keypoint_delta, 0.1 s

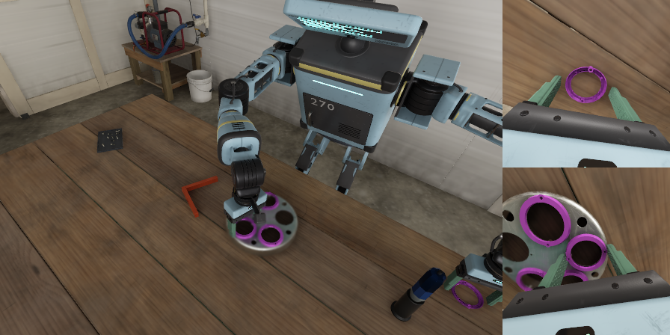R 6 665 489, -1 100 -1, -79 -1 -61, 74. L 598 697 318, 0 100 0, -93 0 38, 90. Base. Camera 713, 3 67 75, 100 -4 0

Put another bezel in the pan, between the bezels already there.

R500501500493501495508501506 L500503500500500500500500500 B500500500
